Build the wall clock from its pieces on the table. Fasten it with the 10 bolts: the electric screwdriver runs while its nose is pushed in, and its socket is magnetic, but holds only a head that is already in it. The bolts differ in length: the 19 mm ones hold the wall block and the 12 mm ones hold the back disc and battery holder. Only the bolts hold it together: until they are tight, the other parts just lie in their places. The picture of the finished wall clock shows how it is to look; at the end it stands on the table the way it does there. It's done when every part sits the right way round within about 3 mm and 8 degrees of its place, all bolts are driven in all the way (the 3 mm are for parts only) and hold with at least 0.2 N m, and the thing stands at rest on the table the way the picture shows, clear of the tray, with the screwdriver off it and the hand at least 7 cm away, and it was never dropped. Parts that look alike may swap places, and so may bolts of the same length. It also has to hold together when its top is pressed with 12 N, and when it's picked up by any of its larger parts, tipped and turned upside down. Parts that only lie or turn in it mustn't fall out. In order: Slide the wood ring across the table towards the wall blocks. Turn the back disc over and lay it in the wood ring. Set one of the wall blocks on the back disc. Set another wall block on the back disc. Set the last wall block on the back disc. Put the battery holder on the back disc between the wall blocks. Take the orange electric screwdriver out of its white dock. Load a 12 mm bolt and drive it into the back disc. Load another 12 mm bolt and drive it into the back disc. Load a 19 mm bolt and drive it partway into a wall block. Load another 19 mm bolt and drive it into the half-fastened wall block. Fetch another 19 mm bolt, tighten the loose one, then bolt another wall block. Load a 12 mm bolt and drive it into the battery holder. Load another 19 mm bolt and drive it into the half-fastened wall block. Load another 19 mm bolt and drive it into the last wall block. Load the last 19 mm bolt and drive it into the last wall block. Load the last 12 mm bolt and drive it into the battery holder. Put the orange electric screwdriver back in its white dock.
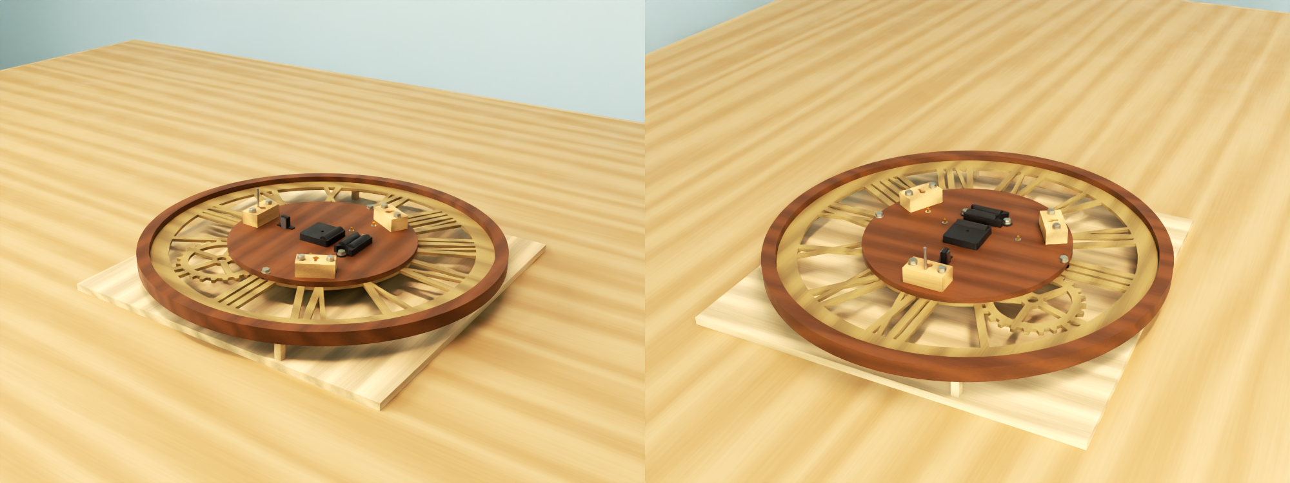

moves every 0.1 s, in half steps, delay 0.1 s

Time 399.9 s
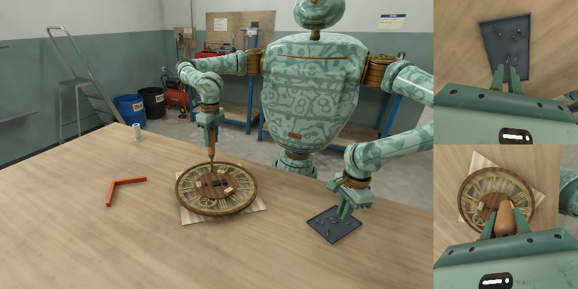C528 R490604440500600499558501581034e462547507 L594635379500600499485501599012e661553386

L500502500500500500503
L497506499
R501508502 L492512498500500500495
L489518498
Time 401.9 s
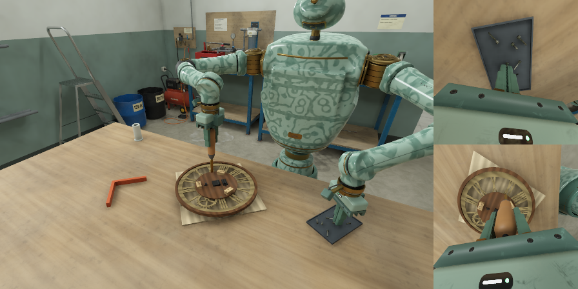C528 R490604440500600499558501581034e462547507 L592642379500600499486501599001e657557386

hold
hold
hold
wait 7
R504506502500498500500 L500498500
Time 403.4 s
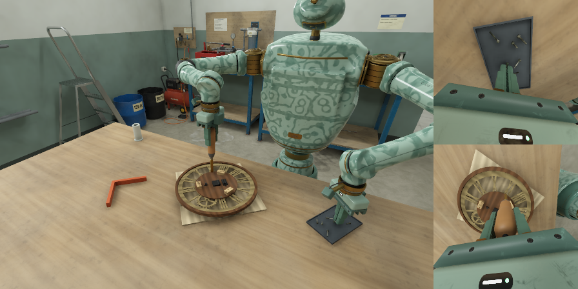C528 R490602440501600499554500584034e462546507 L592640379500600499486501599002e658555386

R502468503
hold
R500498500 L500500500
hold
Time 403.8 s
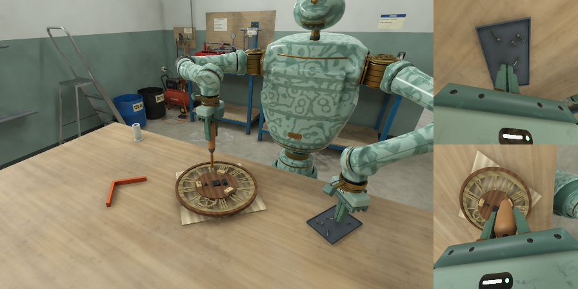C528 R490598440501600499554500584034e462544507 L592638379500600499486501599002e658554386

hold
R500498500
hold
hold
hold
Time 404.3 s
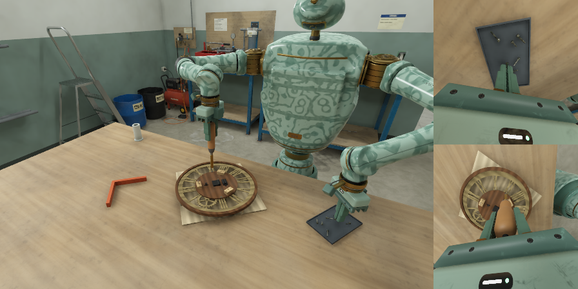C528 R490598440501600499554500584034e462544507 L592638379500600499486501599002e658554386

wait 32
R501496502
R501490502 L501492502501500502500
R503482501500498500500 L497484502500502507500
R511474495500496500500 L488478503502504518500
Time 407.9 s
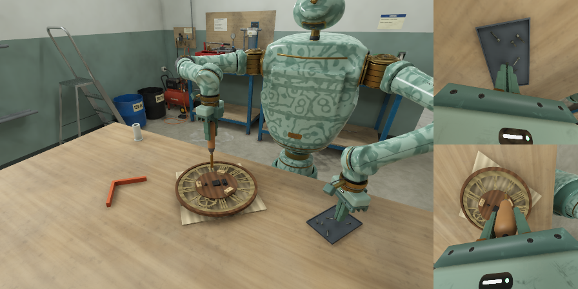C528 R490597440501600499554500584034e462544507 L592637379498600499486500599002e659554386

R519470485500494500500 L476476507504506528500
R534468468500490500500 L461476509506508542500
R548470453500488500500 L447476511506512552500
R560474443500486500500 L441476513506512559500
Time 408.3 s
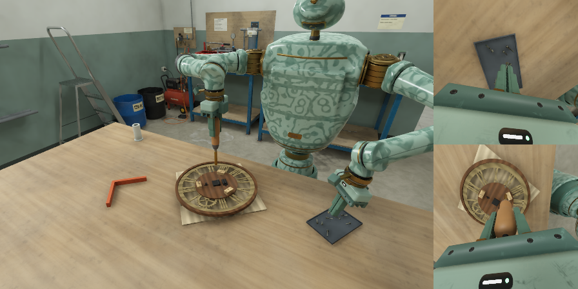C528 R497590433501600500548500588034e464540498 L584632381470595504494494600002e668556389

R570476439498484501500 L438476512505512562500
R575478436498484501500 L437476513505510562500
R574478431500486500500 L438476515502510561500
R572478435499486498500 L440476514501510562500
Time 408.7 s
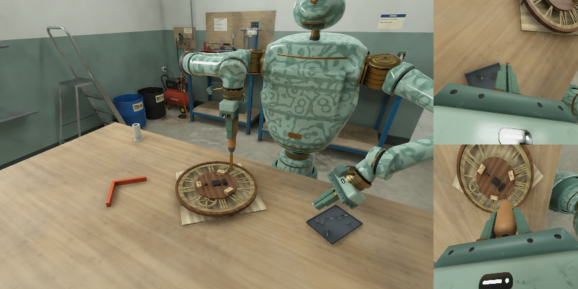C528 R511586421500600500538500592034e471537484 L572628383437577510504490599002e673562392

R573480437497484499500 L440474511501508562500
R570480436497484499500 L442472510501506562500
R574478434498484501500e570498432 L445472508499504560500
R574476434498484501500 L448476506499502556500
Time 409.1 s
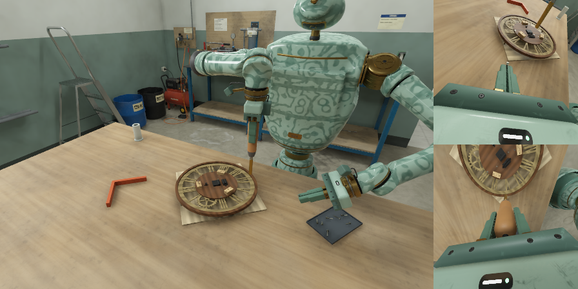C528 R526582407501600500528500596034e483534468 L559622385411542516515494599002e674576398

R570478436499486498500 L451482506499500549500
R567482438499486498500 L460488508497498536500
R560486443498486501500 L469492508498498523500
R548492453498490501500 L480496506501500512500
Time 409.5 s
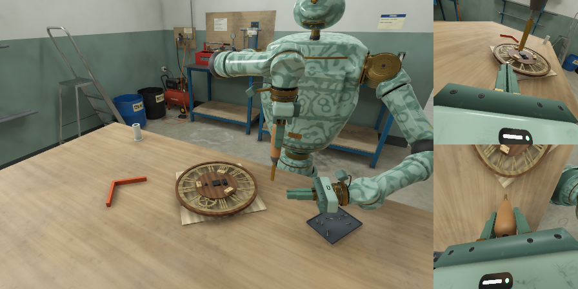C528 R543579391501600501515499599034e505533452 L549619386402512516516500599002e666597410

R530498470497492499500 L487498506
R514504486
R505504497
hold
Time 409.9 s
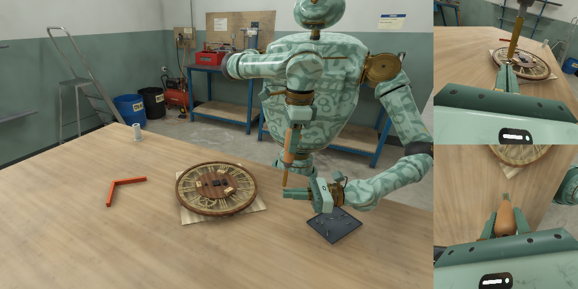C528 R548579387501600500512500599034e512534450 L547619387402510516516500599002e664598411

R500498500 L500500500
hold
hold
hold
L501498502
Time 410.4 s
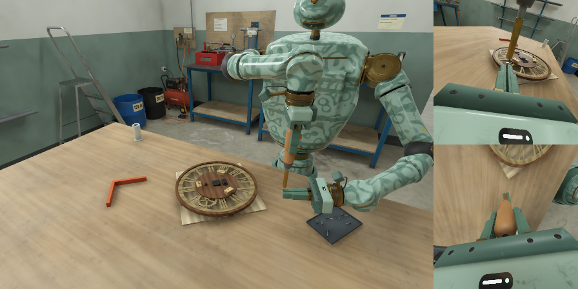C528 R547579387501600500512500599034e512534449 L548619387402510516516500599002e664598411

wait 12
R501500502
R501504502
R501510502
R501510502
R501508502
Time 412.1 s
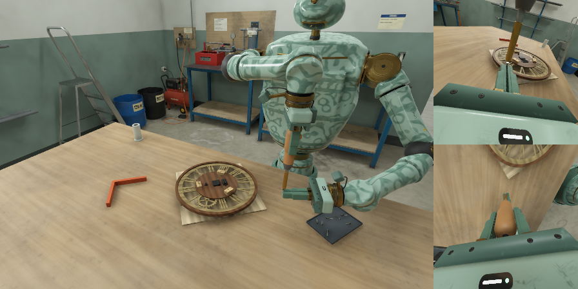C528 R548581387501600500512500599034e511535449 L548619387402510516516500599002e664598410

R501506502
R500504500500514500500 L501496502
R500502500500550500500
R500500500500580500500
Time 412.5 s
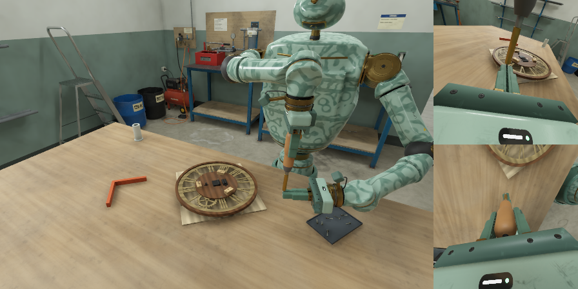C528 R548583387501600500516499599034e511536449 L548620387402511516516500599002e664598410

R500500500500590500500
R501502502500592500500
R503502501500592500500
R504500502500592500500
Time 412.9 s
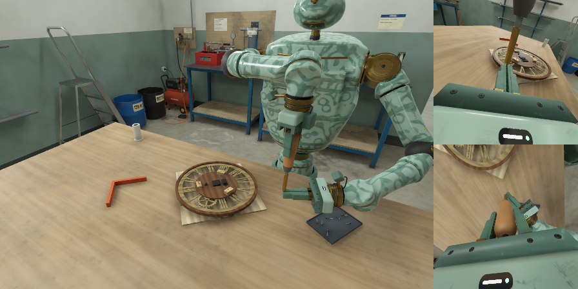C528 R547583387501600500572499570034e511531450 L548619387402511516516500599002e664598410

R501502502502594499500
R501502502502594499500
R499500503502592499500
R501500504500592500500
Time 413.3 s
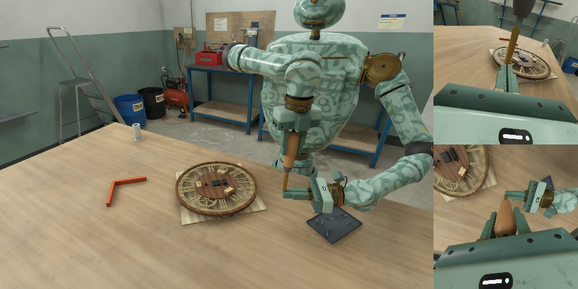C528 R547583387500600500600500498034e513525451 L548619387402511516516500599001e664598410

R501502504500592500500
R499502503502564499500
R500502500502492499500e502500499 L500496500
R501500502500432500500 Le500502500
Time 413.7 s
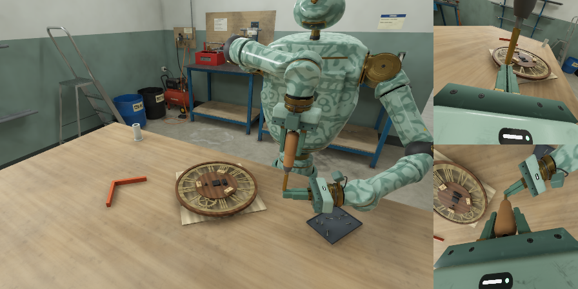C528 R547583387501600500585499448034e513522451 L548619387402511516516500599002e664597410

R501502502500408500500
R498496504499406498500
R501506504500406500500
R500504500498406501500
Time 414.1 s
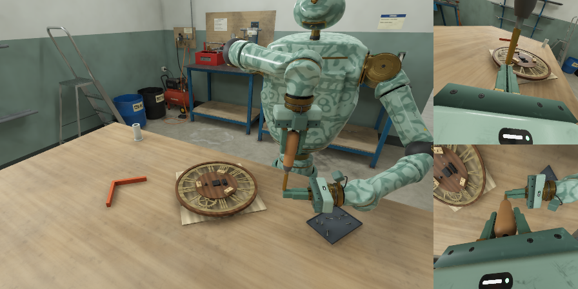C528 R547582388501600500599499512034e512526451 L548619387402511516516500599001e664598410

R502504499500406500500
R503500501500406500500
R501500502499406498500
R501500502499406498500
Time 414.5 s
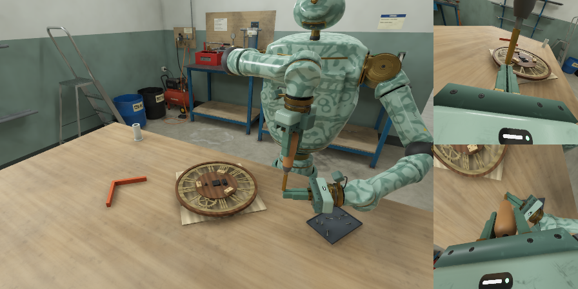C528 R547583387500600500574500567034e512531450 L548619387402511516516500599001e664598410

R501502502499406498500
R502500503497422499500
R501500502499458498500
R503500501500486500500
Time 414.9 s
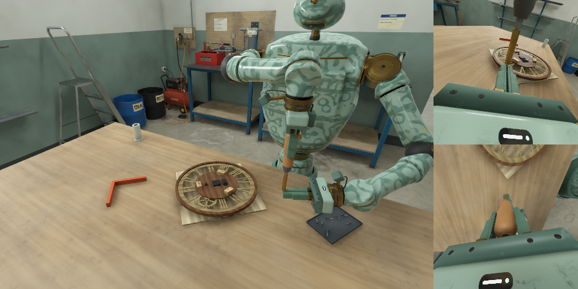C528 R547583387501600500514500599034e511536449 L548619387402511516516500599001e664598410

hold
hold
hold
hold
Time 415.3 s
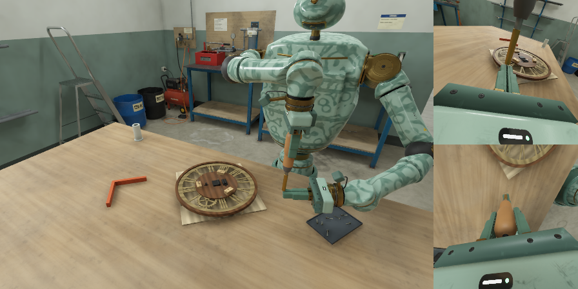C528 R548583387500600500512500599034e512536449 L548619387402511516516500599001e664598410

hold
hold
hold
hold
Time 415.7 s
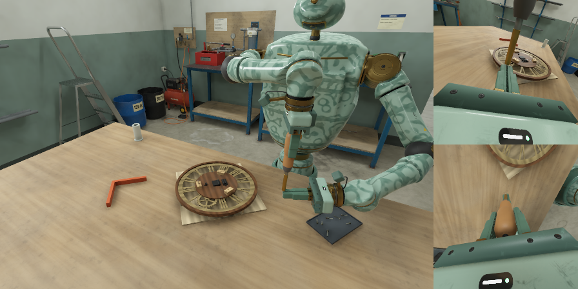C528 R548583387500600500512500599034e512536449 L548619387402511516516500599002e664598410

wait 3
R501498502
R501494502
R501492502
hold
hold
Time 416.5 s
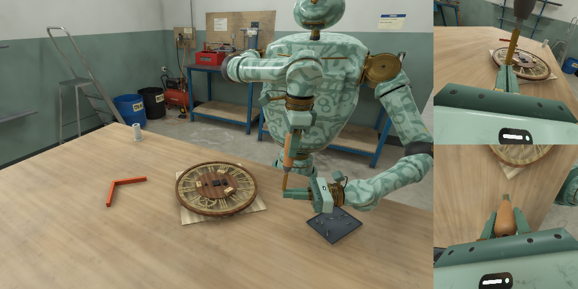C528 R548582387500600500512500599034e511536449 L548619387402510516516500599002e664598410

hold
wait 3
R499496503
R499494503
hold
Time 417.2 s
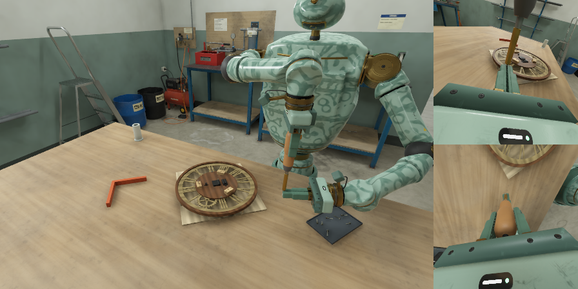C528 R548582387501600500512500599034e511536449 L548619387402510516516500599002e664598410

hold
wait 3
R501494502
R501490502
R501488502
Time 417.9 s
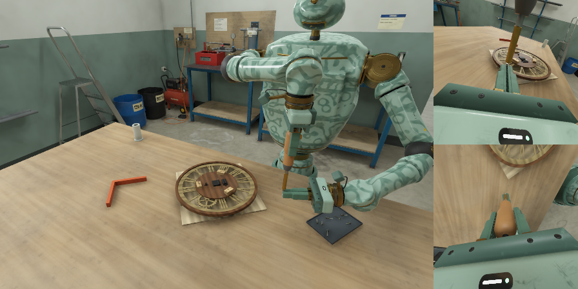C528 R548581387501600500512500599034e511536449 L548619387402510516516500599002e664598410

R501488502
R501490502
hold
hold
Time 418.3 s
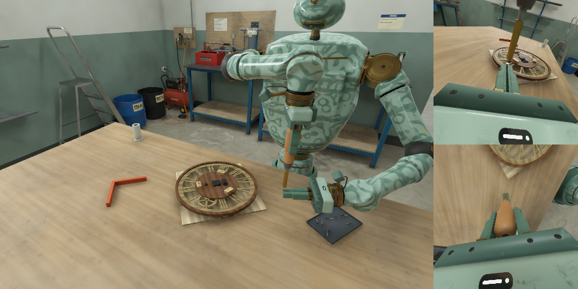C528 R548580387501600500512500599034e511534449 L548619387402510516516500599002e664598410

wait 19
R500502500
R502506499
R503508501
R501508502
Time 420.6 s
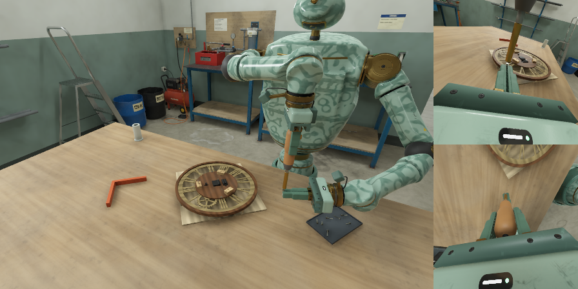C528 R548581387501600500512500599034e512535449 L548619387402510516516500599002e664598410

R501506502
R500504500500508500500
R500500500500542500500
R500498500500576500500
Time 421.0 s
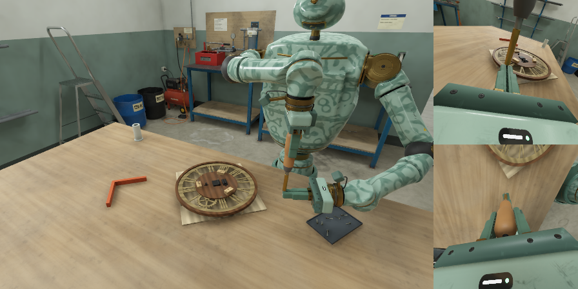C528 R548583387501600500518499598034e512536449 L548619387402511516516500599002e664598410

R500498500500590500500
R501498502500592500500
R501498502500592500500
R498500501502592499500
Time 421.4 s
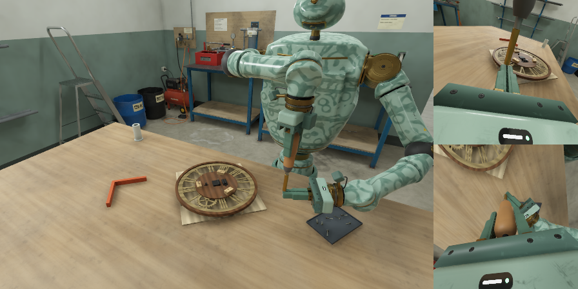C528 R548582387501600499581500559034e512530450 L548619387402510516516500599002e664598410

R499500503502592499500
R502500503500592500500
R504498502501592502500
R499498503502592499500
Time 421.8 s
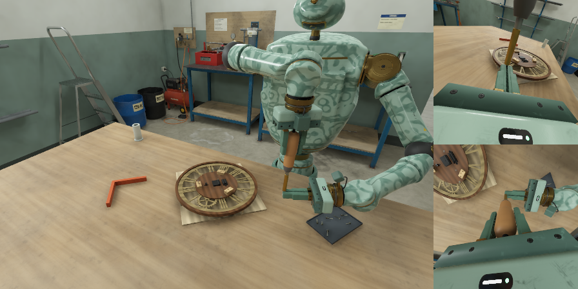C528 R548583387500600500600500493034e513525451 L548619387402511516516500599002e664598410

R498500501502592499500
R498500504500574500500
R499498503500506500500e501492502
R499498503500440500500
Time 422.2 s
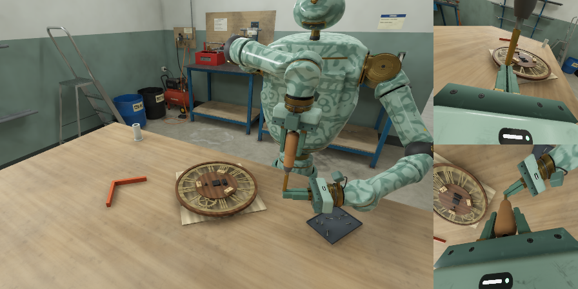C528 R547582387501600500588499453034e514522451 L548619387402511516516500599002e664598410

R498500501500412500500
R500500500500408500500
R500500500500408500500
R501498504497408499500
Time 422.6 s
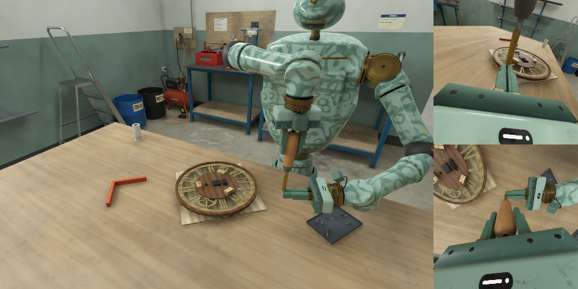C528 R547582387500600500598500519034e512527450 L548619387402511516516500599002e664598410

R502498503497408499500 L501498502499500503500
R503498501500408500500
R503498501500408500500
R501498502499408498500
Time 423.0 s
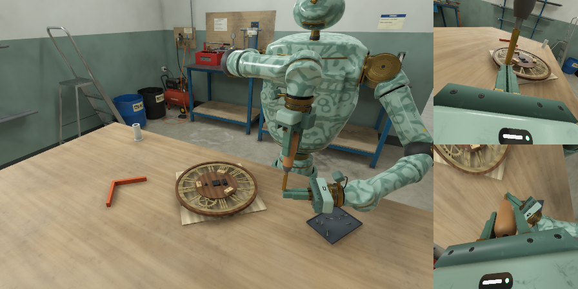C528 R547582387500600500563500577034e511533450 L548619387402510516516501599002e664598411

R499498503499408498500
R501498502500418500500
R503498501500450500500
hold
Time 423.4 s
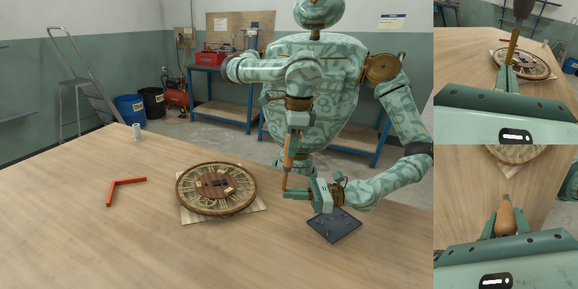C528 R548583387501600500512500599034e511537449 L548619387402510516516500599002e664598411

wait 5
L498498501
hold
hold
hold
